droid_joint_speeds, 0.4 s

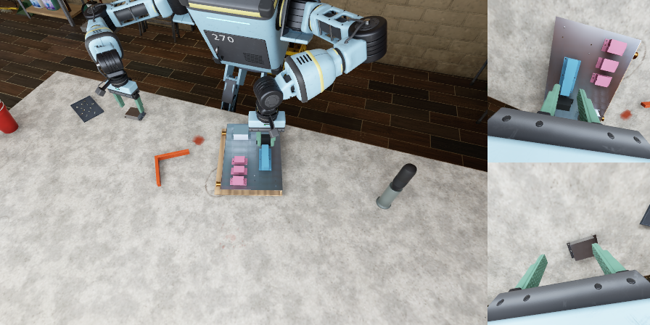R joints 97 65 -74 114 80 -90 50, 455 -333 88, 1 0 -100, -3 -100 0, 86. L joints 139 47 -119 106 -81 73 -108, 502 256 136, 1 0 -100, 31 -95 0, 34. Torso joints 385. Base. Camera 1096 419 857, -55 -23 -81, -34 94 -3

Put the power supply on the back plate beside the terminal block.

[-0.16, 0.21, -0.04, 0.08, -0.07, 0.19, -0.17, 0.21, 0.00, 0.01, 0.00, 0.00, 0.00, 0.01, -0.01, 0.70, 0.000, 0.000, 0.000, 0.000]
